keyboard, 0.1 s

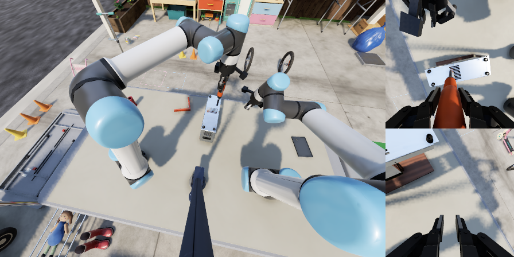R 343 623 512, -1 94 35, 68 -25 70, 23. L 157 488 526, 1 100 1, -43 1 -90, 42. Camera 846, 0 87 49, 100 0 0

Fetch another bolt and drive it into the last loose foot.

R> d24 f3 s3 i2 e2 j2 L> d3 f6 s7 x9
